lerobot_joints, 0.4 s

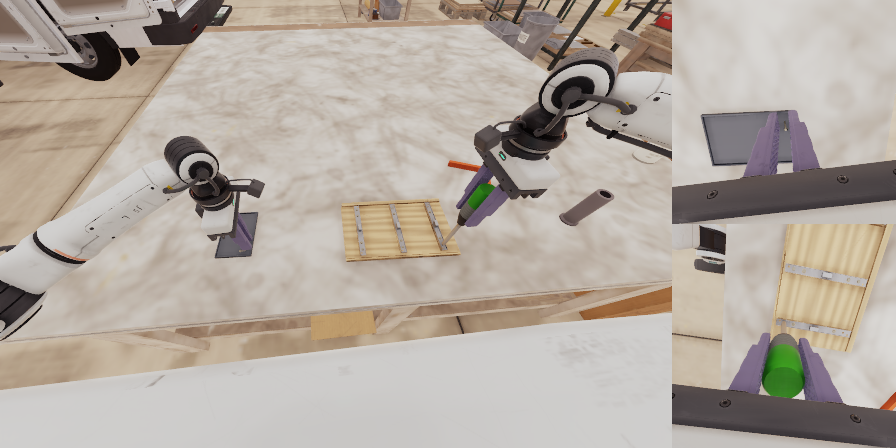R joints 84 70 -82 114 -90 92 -45, 405 -325 161, 0 2 -100, 100 -1 0, 37. L joints 53 38 -60 101 -117 100 147, 451 191 51, 0 0 -100, -100 -6 0, 14. Torso joints 351. Base. Camera 141 -8 548, 56 -6 -82, -11 -99 0
{"right_j1.pos": 84.3, "right_j2.pos": 69.8, "right_j3.pos": -82.3, "right_j4.pos": 114.0, "right_j5.pos": -90.0, "right_j6.pos": 92.0, "right_j7.pos": -45.1, "right_grip.pos": 29, "left_j1.pos": 52.5, "left_j2.pos": 38.0, "left_j3.pos": -59.8, "left_j4.pos": 101.4, "left_j5.pos": -117.5, "left_j6.pos": 99.8, "left_j7.pos": 146.6, "left_grip.pos": 11, "t1.pos": 350.6, "forward.pos": 0.0, "left.pos": 0.0, "turn_left.pos": 0.0}

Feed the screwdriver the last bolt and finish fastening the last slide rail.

{"right_j1.pos": 83.5, "right_j2.pos": 69.8, "right_j3.pos": -82.7, "right_j4.pos": 114.2, "right_j5.pos": -90.7, "right_j6.pos": 91.1, "right_j7.pos": -45.0, "right_grip.pos": 21, "left_j1.pos": 52.6, "left_j2.pos": 38.0, "left_j3.pos": -59.8, "left_j4.pos": 101.4, "left_j5.pos": -117.5, "left_j6.pos": 99.8, "left_j7.pos": 146.6, "left_grip.pos": 11, "t1.pos": 350.5, "forward.pos": -0.2, "left.pos": 0.0, "turn_left.pos": 0.0}
